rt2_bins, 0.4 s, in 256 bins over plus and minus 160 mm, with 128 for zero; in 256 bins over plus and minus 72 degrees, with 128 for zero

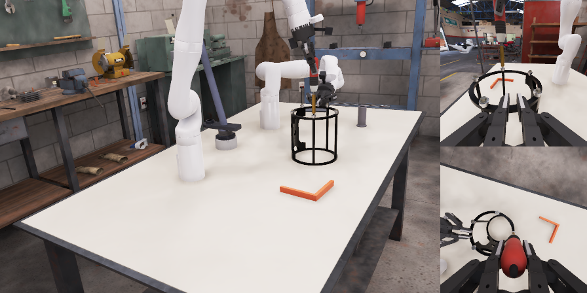R 431 -53 376, 27 8 -96, 30 -96 0, 31. L 378 125 203, 8 -99 -14, -100 -8 1, 14. Camera 917 -1345 588, -54 77 -34, 83 55 -8

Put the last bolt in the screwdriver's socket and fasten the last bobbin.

0 128 128 124 128 128 128 251 128 128 128 128 128 128 212
